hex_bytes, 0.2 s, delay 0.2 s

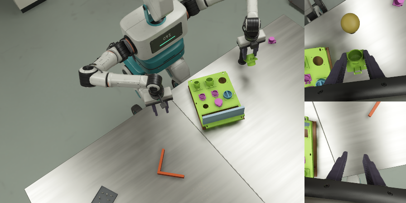R -160 1493 857, 0 100 2, -98 1 -22, 43. L 306 1505 1166, 5 99 9, 97 -7 23, 45. Base. Camera 1663, -12 85 52, 99 14 0

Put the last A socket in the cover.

800800800800800800A997AF5D884D811955855BCA800800800
